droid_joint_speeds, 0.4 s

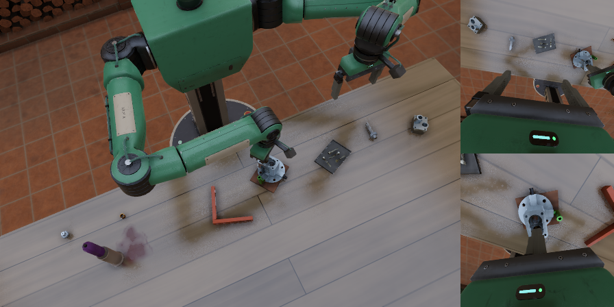R joints 91 13 -95 106 -90 85 -121, 464 53 95, -1 0 -100, 57 -82 0, 0. L joints 97 61 -67 115 107 -115 58, 472 320 318, 0 0 -100, 0 -100 0, 110. Torso joints 531. Camera 897 -158 1062, -45 10 -88, 39 92 -9

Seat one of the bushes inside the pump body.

[-0.01, -0.01, 0.00, -0.03, 0.00, 0.00, -0.02, 1.00, 0.00, 0.00, 0.00, 0.00, 0.00, 0.00, 0.00, 0.00, 0.000]
